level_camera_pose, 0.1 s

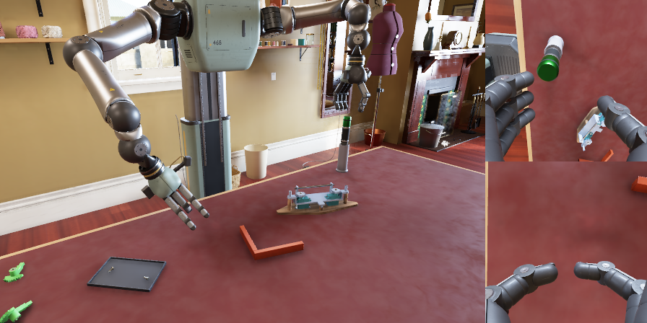R -173 433 795, 42 87 27, 54 0 -84, 15, tips 0 -18 129, 23 100 132, 0 15 130, -23 103 129. L 401 225 1172, -3 100 -6, 54 -3 -84, 70, tips 0 44 145, 23 -43 146, 0 -44 147, -23 -43 147. Base. Camera 1256, -1 35 94, 100 2 0
R457608449542587527554500416015t500500500i500500500m500500500r500500500 L600556543497600494554497416070t500500500i500500500m500500500r500500500 B500500500

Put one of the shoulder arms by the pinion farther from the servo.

R456609447542587527554500416015i500504496 L600556541497600495554498416070 B530466500
